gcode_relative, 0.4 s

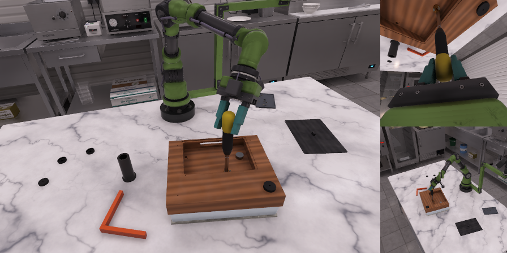R 503 54 252, 37 -44 -82, 76 64 0, 38. Camera 941 -127 592, -80 16 -58, 23 97 -5

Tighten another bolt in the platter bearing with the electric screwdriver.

G91 G1 X0.0 Y0.0 Z0.0 A0.0 B0.0 C0.0 S0.0
